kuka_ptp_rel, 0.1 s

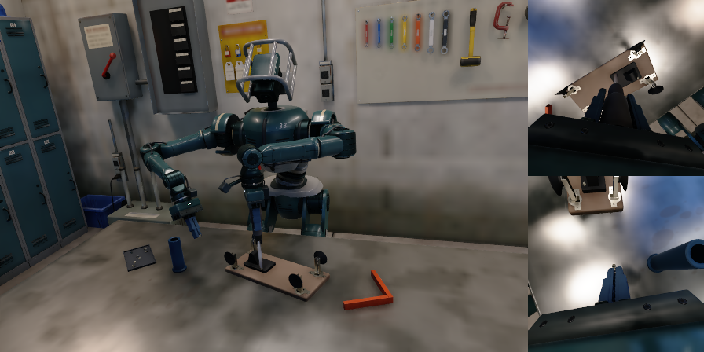R joints 77 58 -88 111 -95 54 -28, 468 -163 74, 24 44 -87, 96 -21 16, 2. L joints 98 23 -92 74 -84 92 -8, 545 105 177, 1 -1 -100, -86 -51 0, 36. Torso joints 316. Base. Camera 1493 541 677, -87 -36 -32, -35 93 -10

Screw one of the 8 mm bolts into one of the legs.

R: PTP_REL {A1 0.47, A2 0.57, A3 -1.36, A4 2.22, A5 -1.80, A6 -2.95, A7 7.24}
R: GRIP(0.0)
L: GRIP(0.0)
